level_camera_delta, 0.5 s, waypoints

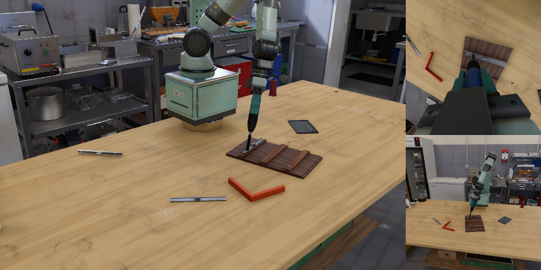R 194 478 1342, -15 96 -23, 20 25 95, 36. Camera 647, 0 40 92, 100 0 0

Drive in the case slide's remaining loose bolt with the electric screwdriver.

R512500514489500508464
